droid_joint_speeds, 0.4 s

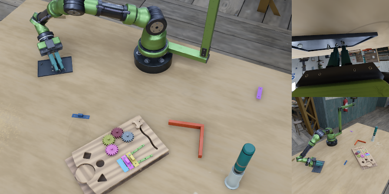R joints 51 64 -39 83 19 127 151, 229 -339 21, 48 65 -59, -81 59 -1, 12. Camera 936 397 993, -57 -26 -78, -42 91 0

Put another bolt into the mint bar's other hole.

[0.00, 0.00, 0.00, 0.00, 0.00, 0.00, 0.00, 1.00]
